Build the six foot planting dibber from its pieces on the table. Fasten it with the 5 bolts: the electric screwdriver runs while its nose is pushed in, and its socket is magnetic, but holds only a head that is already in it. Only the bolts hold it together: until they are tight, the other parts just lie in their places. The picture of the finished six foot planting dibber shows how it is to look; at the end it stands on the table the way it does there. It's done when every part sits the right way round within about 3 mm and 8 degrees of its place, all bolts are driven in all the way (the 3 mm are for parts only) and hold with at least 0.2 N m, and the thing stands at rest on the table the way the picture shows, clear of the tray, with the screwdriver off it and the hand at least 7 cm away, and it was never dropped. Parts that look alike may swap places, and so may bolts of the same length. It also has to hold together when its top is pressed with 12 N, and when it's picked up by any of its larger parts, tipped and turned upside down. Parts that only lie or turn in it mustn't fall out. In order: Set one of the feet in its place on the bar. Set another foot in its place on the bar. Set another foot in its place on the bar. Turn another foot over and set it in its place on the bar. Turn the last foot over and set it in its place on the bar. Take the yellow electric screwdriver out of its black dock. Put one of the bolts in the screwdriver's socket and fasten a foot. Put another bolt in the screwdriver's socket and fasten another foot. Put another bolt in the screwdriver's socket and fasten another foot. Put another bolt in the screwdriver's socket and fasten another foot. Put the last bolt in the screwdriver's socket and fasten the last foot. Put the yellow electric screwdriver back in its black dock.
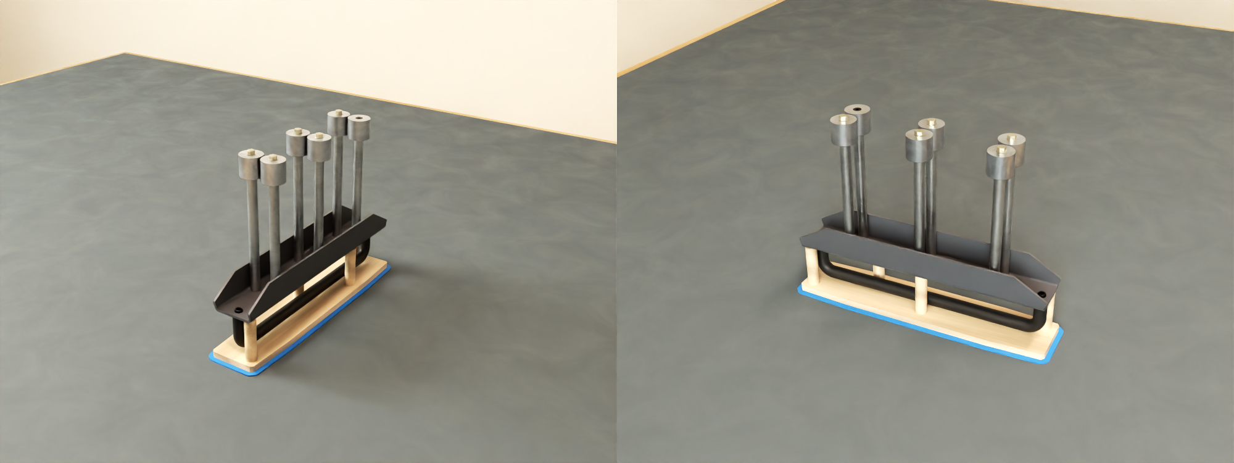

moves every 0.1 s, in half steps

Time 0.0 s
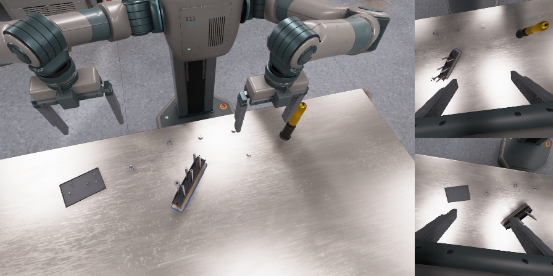C560 R428642335500600500597500525128e366612379 L540644340500600500597500524128e603604390

R502498503 L502498503
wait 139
R501496502
R501488502 L501490502
R502476503e502478496 L501476502e496480498
R502458503e502460496 L502460503e498462497
R502442503e501442497 L500444504e501446497
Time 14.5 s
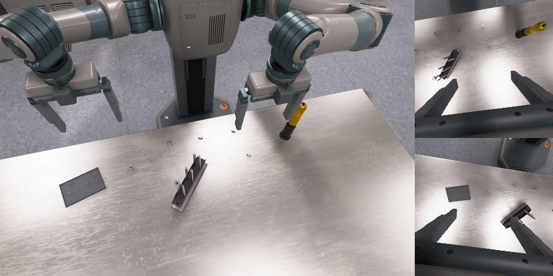C560 R428637335500600500597500525128e366609379 L540640340500600500597500524128e603601390

R502432503e501434497 L501432506e501436497
R502424503e501424497 L502422503e498426497
R502416503e501418495 L501416502e498420497
R502414503e501416495 L501416502e499418494
R501416502e499418494 L502418503e502418492
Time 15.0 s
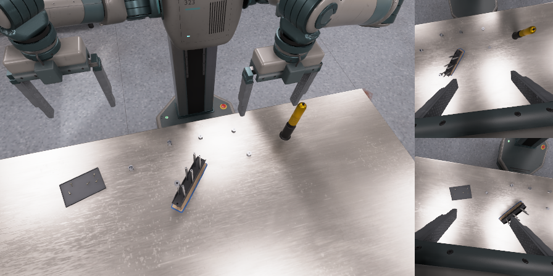C560 R429621335500600500597500525128e367594379 L540624340500600500597500524128e602586391

R501422502e497422490 L502424503e506424490
R502432503e496432489 L502434503e506434487
R502448503e494446490 L501448502e508448486
R502464503e493462488 L501464502e507464484
hold
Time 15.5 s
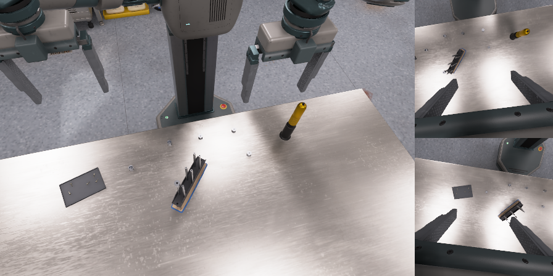C560 R429609335500600500597500525128e367581380 L540612340500600500597500524128e602573391

hold
hold
hold
hold
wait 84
L502496503
